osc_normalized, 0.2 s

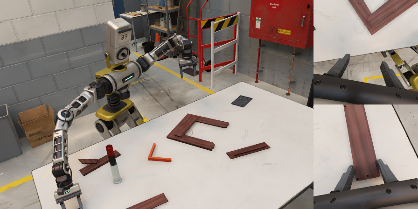R 384 -758 16, 44 -24 -87, -48 -88 0, 57. L 399 271 282, 0 0 -100, -71 -71 0, 76. Base. Camera 1241 -1120 982, -56 68 -49, 80 58 -11

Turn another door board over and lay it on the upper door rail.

[-0.005, 0.002, 0.019, 0.000, 0.000, 0.000, 0.15, -0.001, -0.005, -0.006, -0.014, 0.002, -0.014, -0.45, 0.000, 0.000, 0.000]
